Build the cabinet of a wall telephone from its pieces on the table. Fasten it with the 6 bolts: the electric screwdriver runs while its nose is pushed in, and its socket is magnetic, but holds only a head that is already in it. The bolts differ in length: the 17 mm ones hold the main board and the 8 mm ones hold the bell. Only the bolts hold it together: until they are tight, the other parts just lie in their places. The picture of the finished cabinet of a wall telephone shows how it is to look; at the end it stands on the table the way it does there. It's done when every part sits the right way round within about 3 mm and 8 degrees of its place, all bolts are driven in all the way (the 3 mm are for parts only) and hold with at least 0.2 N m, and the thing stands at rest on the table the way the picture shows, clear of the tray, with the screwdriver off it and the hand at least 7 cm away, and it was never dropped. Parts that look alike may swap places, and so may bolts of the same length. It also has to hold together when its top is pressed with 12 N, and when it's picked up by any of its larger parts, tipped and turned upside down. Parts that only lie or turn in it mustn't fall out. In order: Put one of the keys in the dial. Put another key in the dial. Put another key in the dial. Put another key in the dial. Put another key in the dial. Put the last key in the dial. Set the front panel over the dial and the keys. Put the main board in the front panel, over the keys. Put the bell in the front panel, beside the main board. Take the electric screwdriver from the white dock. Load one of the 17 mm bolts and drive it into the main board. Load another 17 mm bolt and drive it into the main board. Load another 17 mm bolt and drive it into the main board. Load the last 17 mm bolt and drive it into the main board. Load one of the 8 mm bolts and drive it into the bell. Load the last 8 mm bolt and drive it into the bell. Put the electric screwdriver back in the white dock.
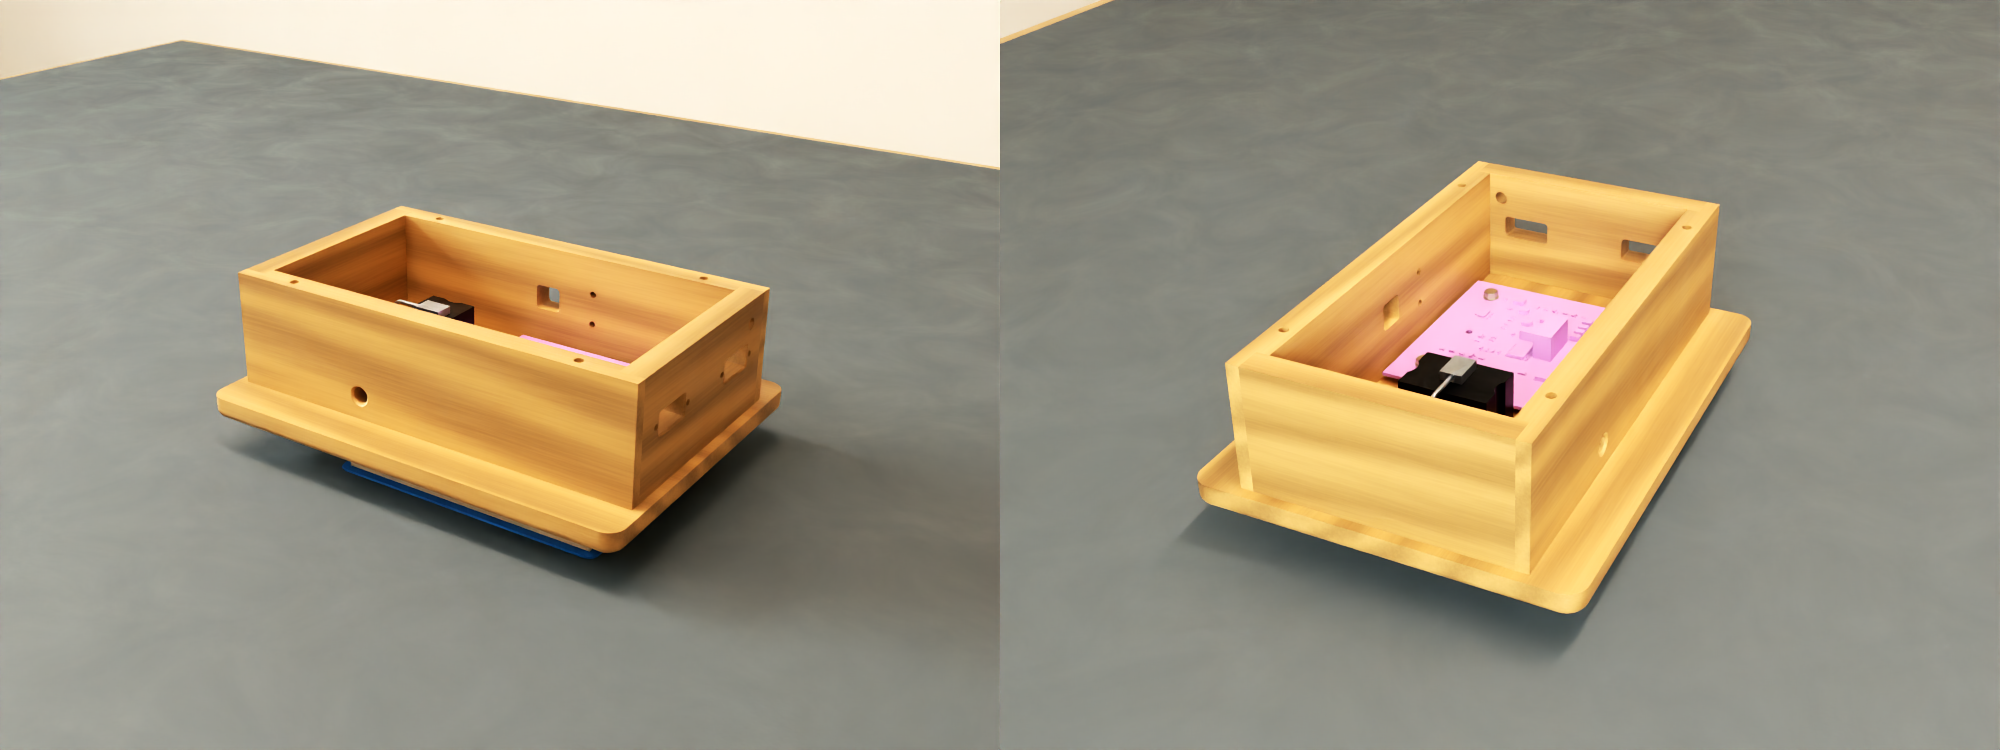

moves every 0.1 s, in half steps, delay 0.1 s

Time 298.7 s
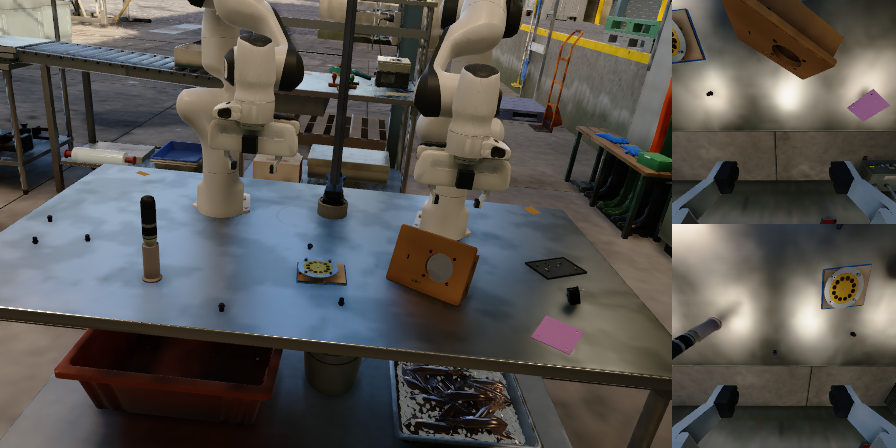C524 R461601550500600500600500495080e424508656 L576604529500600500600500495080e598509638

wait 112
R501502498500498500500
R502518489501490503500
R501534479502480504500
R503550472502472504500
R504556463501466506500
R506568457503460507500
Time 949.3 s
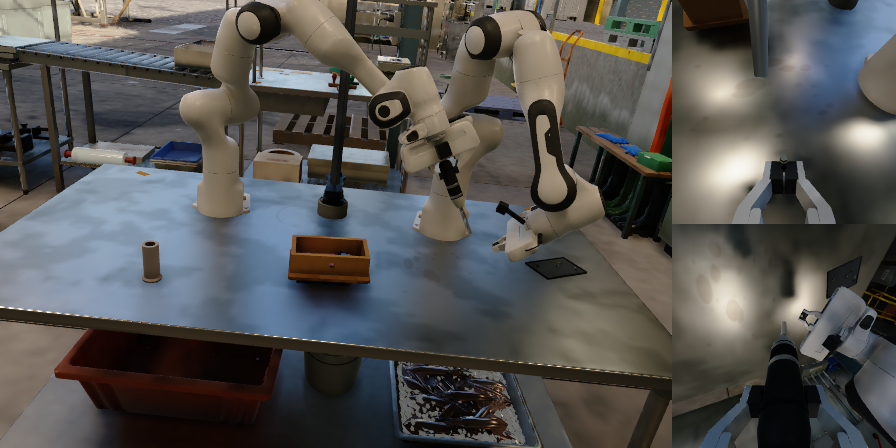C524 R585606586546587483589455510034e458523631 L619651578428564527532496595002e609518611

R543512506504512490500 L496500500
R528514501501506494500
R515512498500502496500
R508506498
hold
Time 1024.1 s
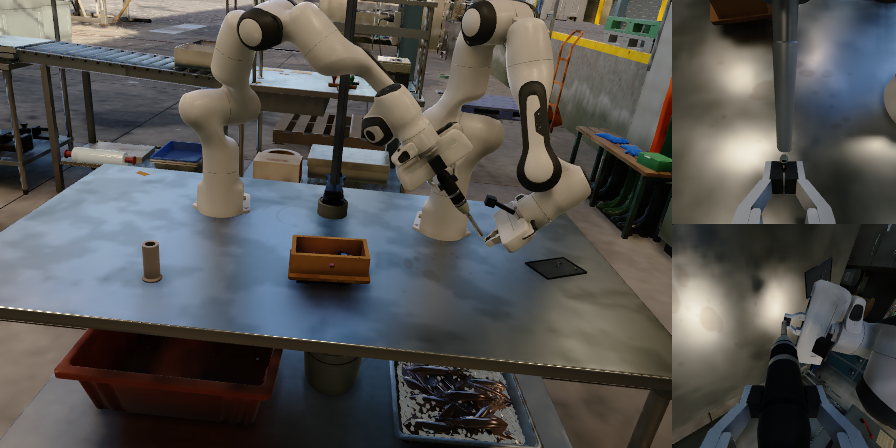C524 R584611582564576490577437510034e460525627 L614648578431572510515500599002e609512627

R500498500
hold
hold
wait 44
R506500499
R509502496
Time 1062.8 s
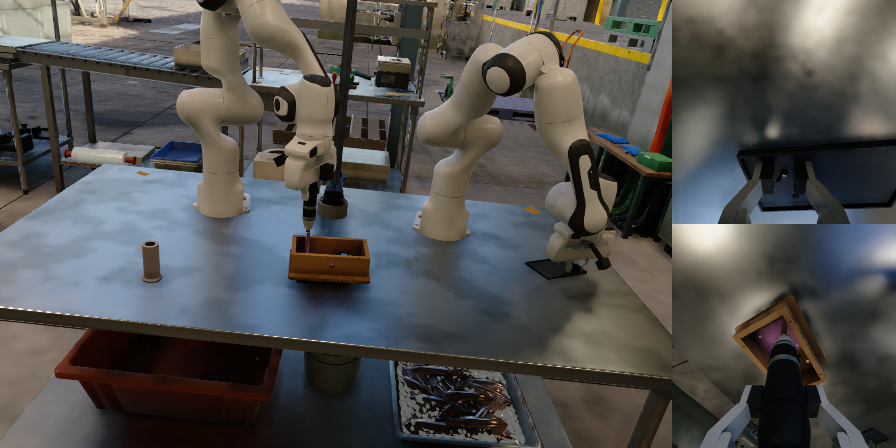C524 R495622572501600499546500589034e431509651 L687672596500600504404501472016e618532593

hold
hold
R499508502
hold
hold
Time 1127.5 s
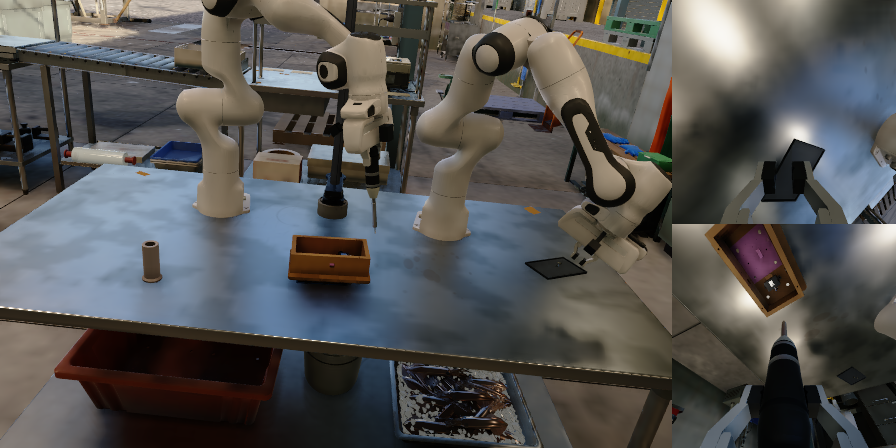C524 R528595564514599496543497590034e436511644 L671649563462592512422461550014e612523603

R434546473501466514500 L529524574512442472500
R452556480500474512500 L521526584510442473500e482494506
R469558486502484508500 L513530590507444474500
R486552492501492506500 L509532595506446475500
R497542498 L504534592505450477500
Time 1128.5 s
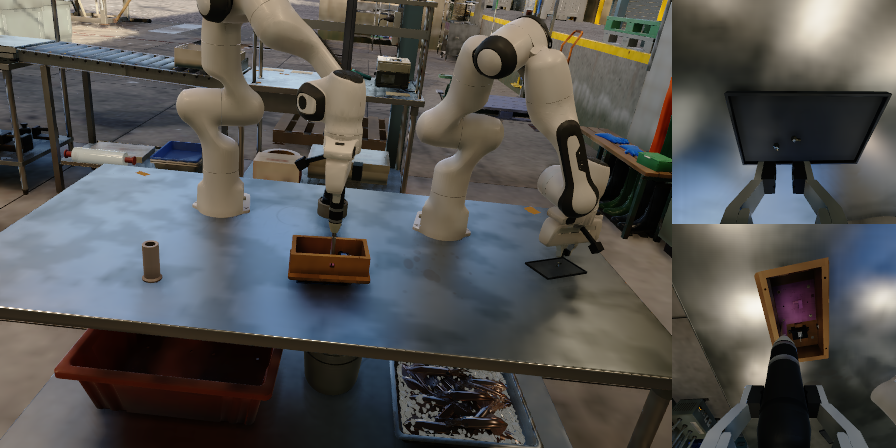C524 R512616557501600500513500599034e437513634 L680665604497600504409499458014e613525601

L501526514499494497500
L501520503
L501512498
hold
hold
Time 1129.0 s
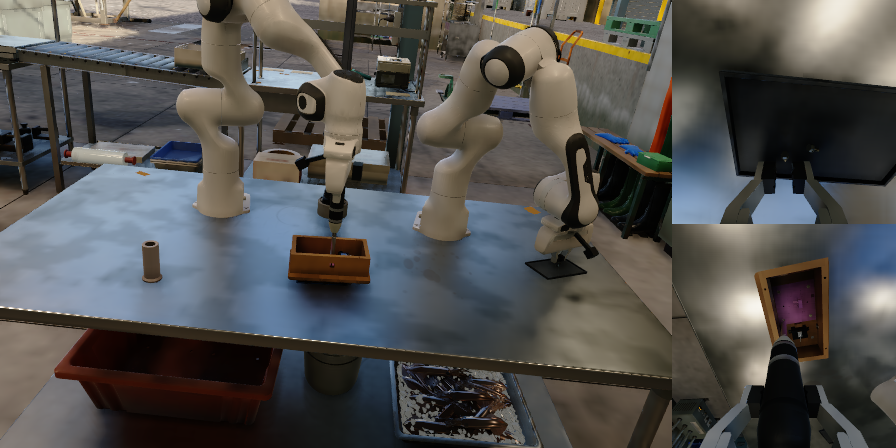C524 R512616557500600500513500599034e437513634 L680672608499600504412501453014e617529597

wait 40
R500500500
R500504500
R500506500
R500504500
hold
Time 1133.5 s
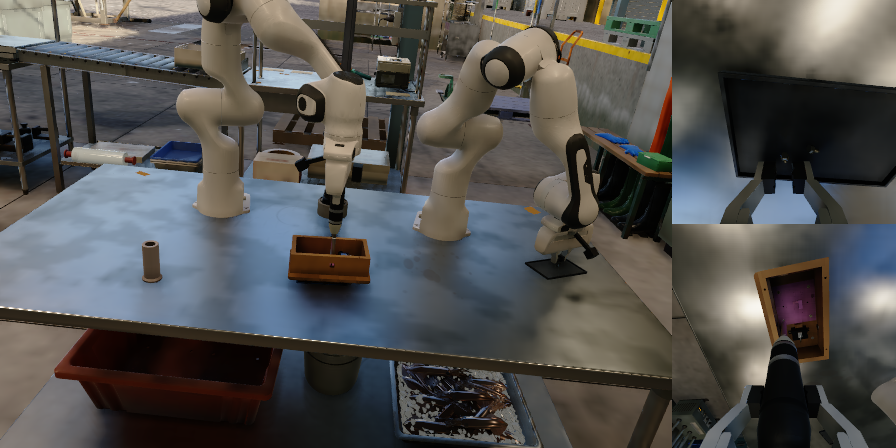C524 R512617557500600500513500599034e437514634 L680672608499600504412501453014e617529597

hold
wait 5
R503498499
R503500499
R500502500
R500502500
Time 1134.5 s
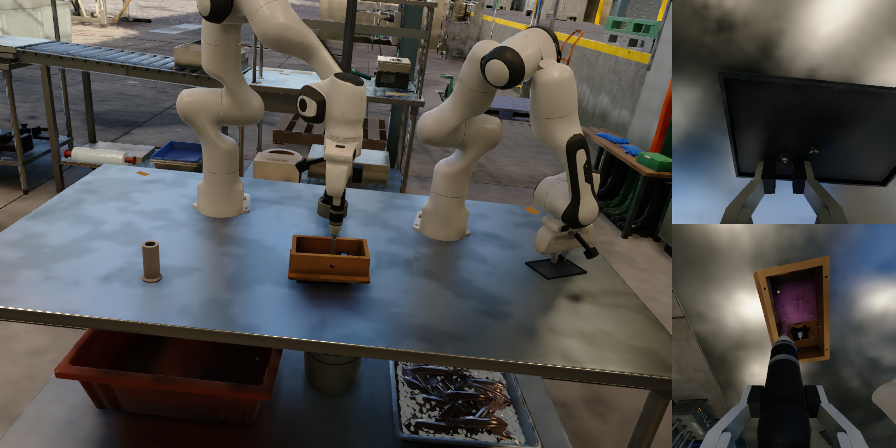C524 R512618557500600500513500599034e437514633 L680672608499600504412501453014e617529597

R500502500
hold
R500500500
hold
hold
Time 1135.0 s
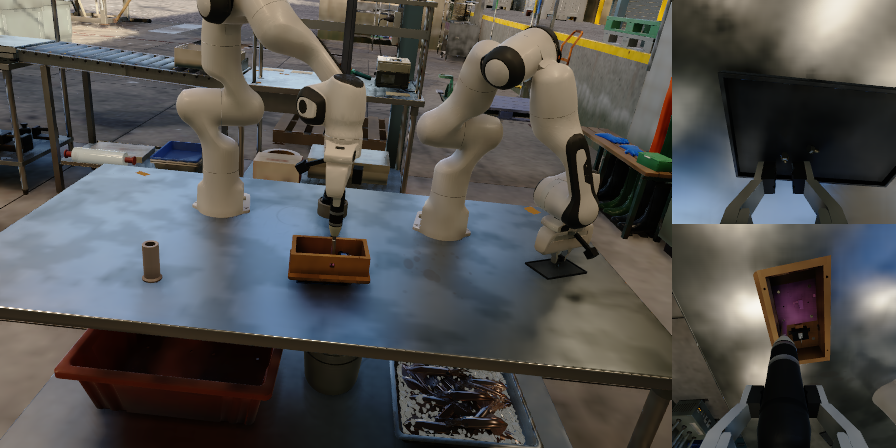C524 R512618557500600500513500599034e437514633 L680672608499600504412501453014e617529597

hold
hold
hold
hold
hold
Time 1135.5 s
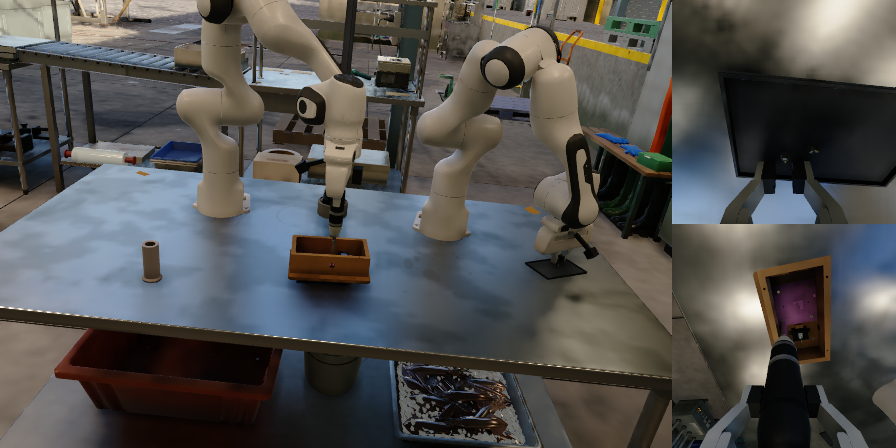C524 R512619557500600500513500599034e437514633 L680672608499600504412501453014e617529597

hold
hold
hold
hold
hold
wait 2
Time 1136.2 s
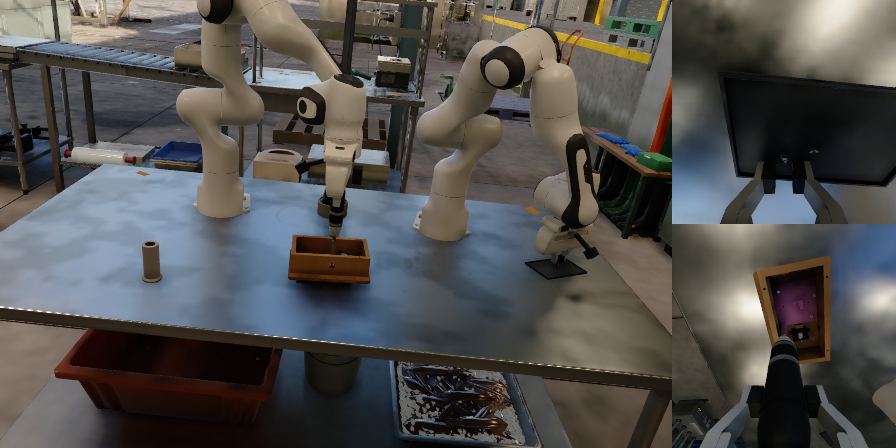C524 R512619557500600500513500599034e437514633 L680672608499600504412501453014e617529597

hold
hold
hold
hold
hold
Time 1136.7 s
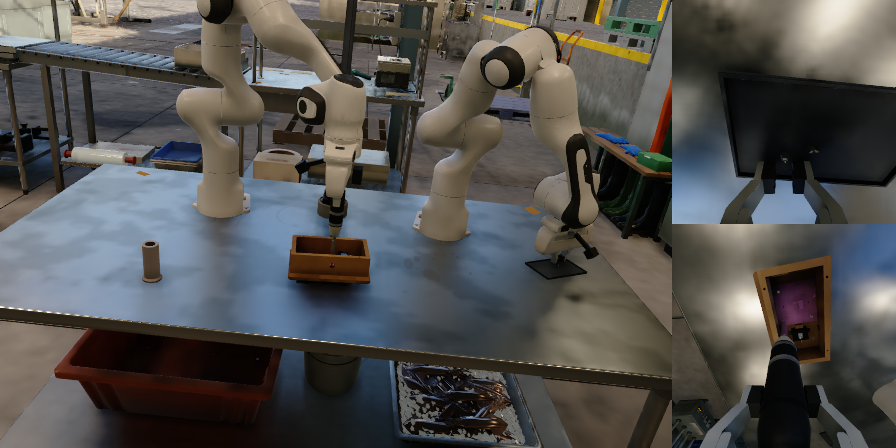C524 R512619557500600500513500599034e437514633 L680672608499600504412501453014e617529597

hold
hold
hold
hold
hold
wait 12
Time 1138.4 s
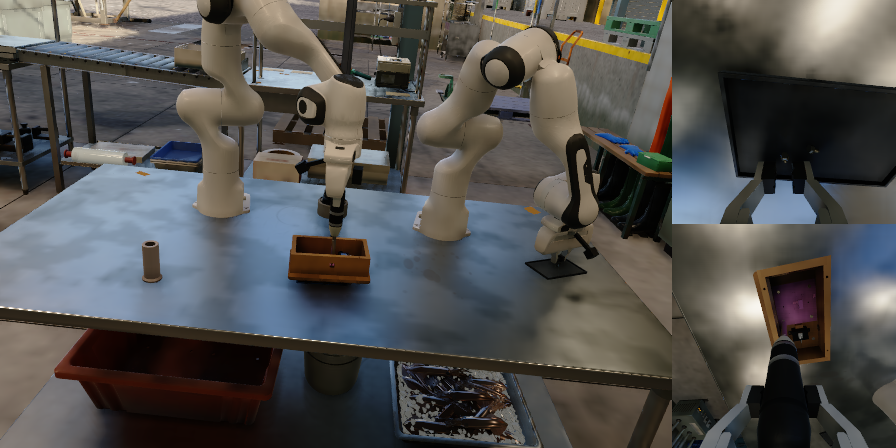C524 R512619557500600500513500599034e437514633 L680672608499600504412501453014e617529597

hold
hold
hold
hold
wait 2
R500500500
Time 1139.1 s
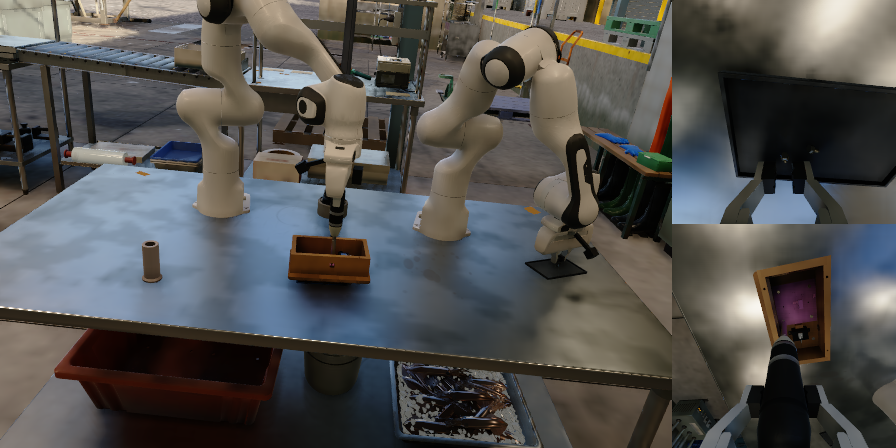C524 R512619557500600500513500599034e437514633 L680672608499600504412501453014e617529597

hold
R497502501
R497504501
R500506500
R500504500
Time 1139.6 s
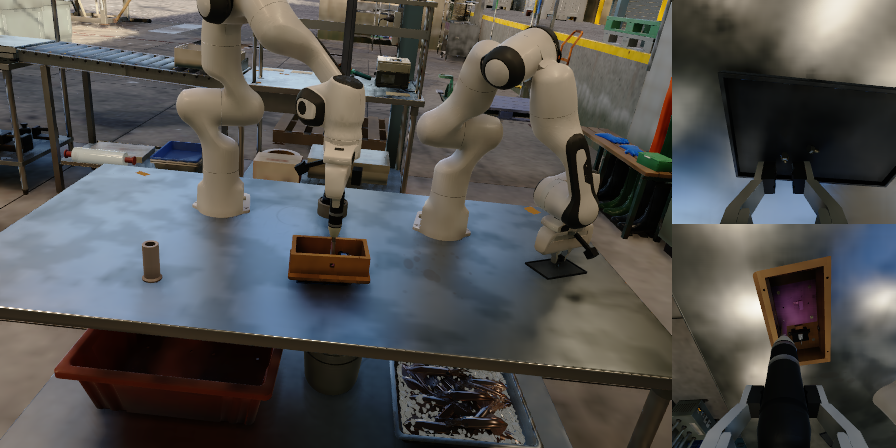C524 R512619557501600500513500599034e437514633 L680672608499600504412501453014e617529597

R500502500
hold
hold
R500500500
hold
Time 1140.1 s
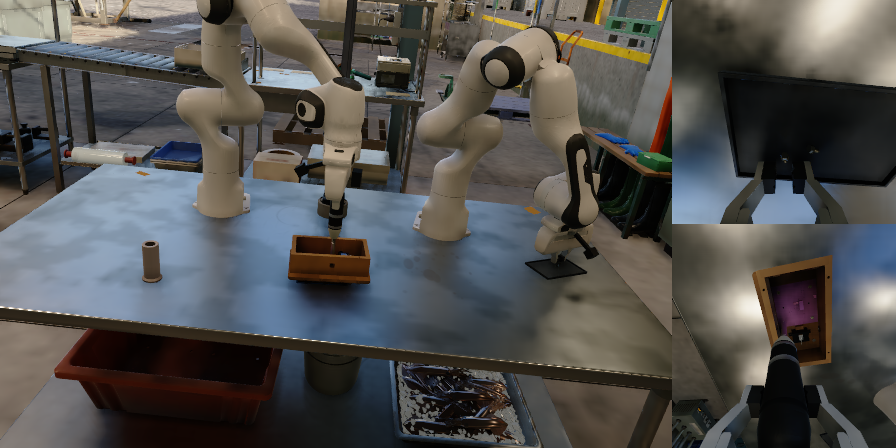C524 R512620557501600500513500599034e437514632 L680672608499600504412501453014e617529597

hold
hold
hold
hold
hold
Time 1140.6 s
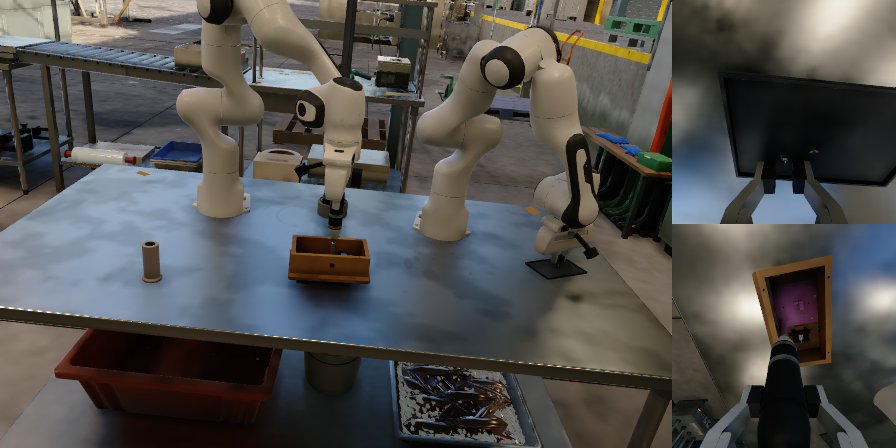C524 R512620557501600500513500599034e437514632 L680672608499600504412501453014e617529597

hold
hold
hold
R500504500
hold
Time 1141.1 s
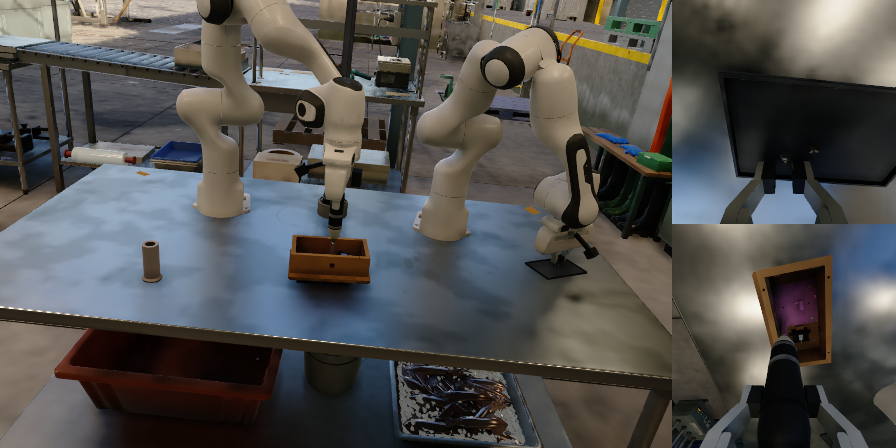C524 R512620557501600500513500599034e437514632 L680672608499600504412501453014e617529597

hold
hold
hold
hold
R500504500
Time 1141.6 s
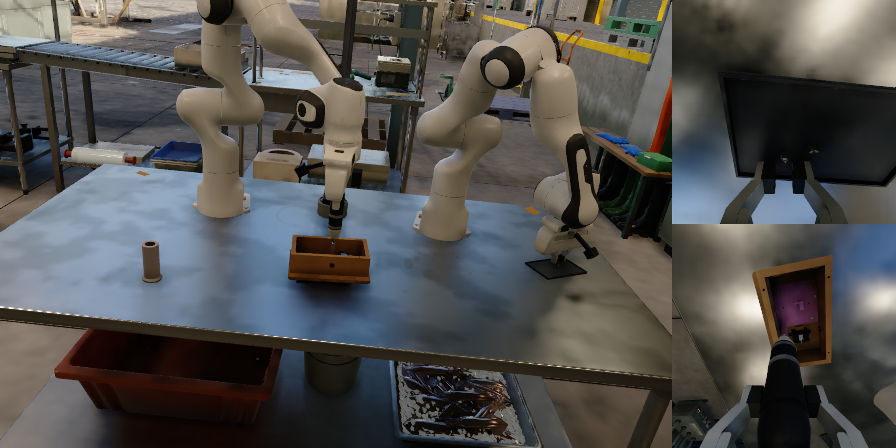C524 R512620557500600500513500599034e437514632 L680672608499600504412501453014e617529597

R500506500
hold
hold
hold
R500506500
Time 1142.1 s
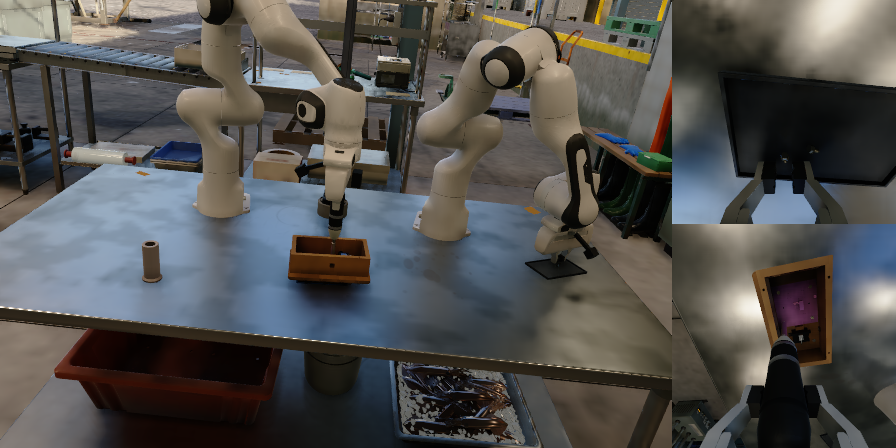C524 R512621557500600500513500599034e437514632 L680672608499600504412501453014e617529597

hold
hold
hold
hold
hold
